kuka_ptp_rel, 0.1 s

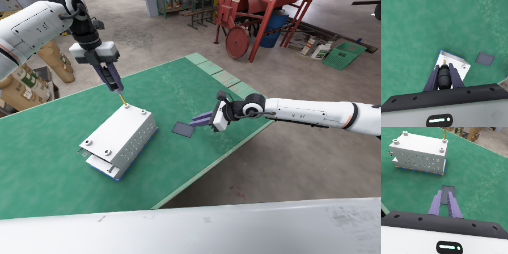R joints 73 48 -96 107 -102 28 -7, 497 -40 138, 31 68 -67, 90 -43 -1, 20. L joints 91 30 -80 51 -96 98 23, 618 291 249, 1 0 -100, 3 -100 0, 30. Torso joints 394. Base. Camera 143 -4 593, 58 -3 -81, -5 -100 0

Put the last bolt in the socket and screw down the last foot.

L: PTP_REL {A1 -0.11, A2 -0.05, A3 -0.03, A4 -0.06, A5 -0.03, A6 -0.12, A7 -0.01}
L: GRIP(0.0)
